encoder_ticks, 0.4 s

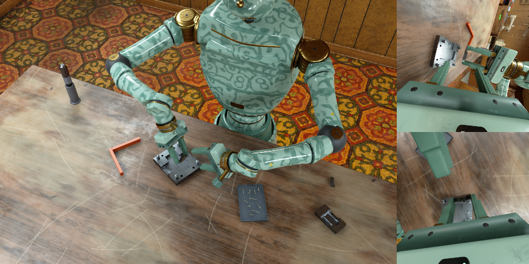R joints 88 38 -78 106 104 -82 13, 533 -74 148, 19 41 -89, 97 -24 9, 38. L joints 83 32 -76 87 140 -67 43, 535 1 178, -13 -84 -53, -15 -51 84, 60. Torso joints 244. Base. Camera 1243 336 1279, -57 -27 -77, -41 91 -2
3054,2480,1163,3254,3232,1111,2194,38,2997,2416,1189,3035,3639,1291,2542,60,244,0,0,2048

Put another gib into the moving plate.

3101,2416,1028,3150,3310,949,2363,28,3080,2581,1080,3189,3627,1277,2817,60,245,0,0,2048
